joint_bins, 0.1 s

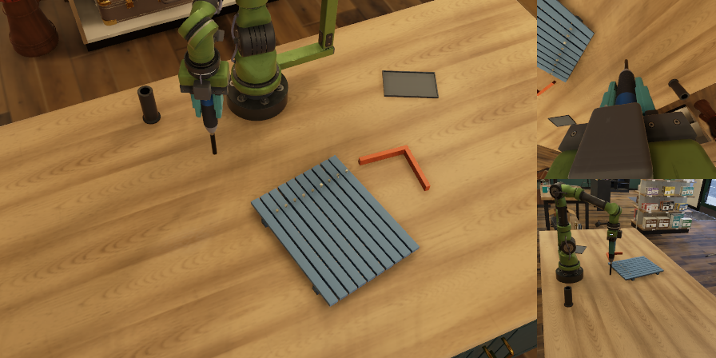R joints 7 -11 -31 115 -32 89 -35, 210 -189 249, -1 0 -100, -45 -89 0, 32. Camera 1026 -385 1171, -53 22 -82, 38 92 -1

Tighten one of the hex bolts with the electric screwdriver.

123 138 131 121 134 125 119 0
